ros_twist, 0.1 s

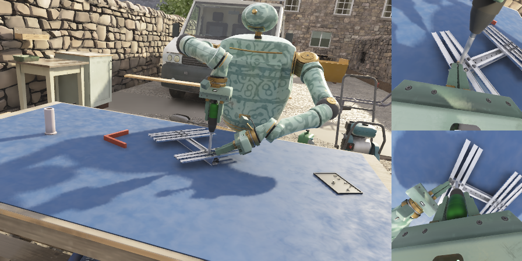R 599 -44 177, 0 0 -100, 2 -100 0, 34. L 601 -6 53, 23 -83 -50, -96 -27 0, 2. Base. Camera 1591 231 457, -90 -31 -31, -35 93 9

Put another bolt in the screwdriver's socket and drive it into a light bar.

right_twist: {linear: {x: 0.000, y: 0.000, z: 0.000}, angular: {x: 0.00, y: 0.00, z: 0.00}}
right_gripper: {position: 0.024}
left_twist: {linear: {x: 0.000, y: -0.001, z: -0.019}, angular: {x: 0.00, y: 0.00, z: 0.00}}
left_gripper: {position: 0.000}
cmd_vel: {linear: {x: 0.000, y: 0.000}, angular: {z: 0.00}}
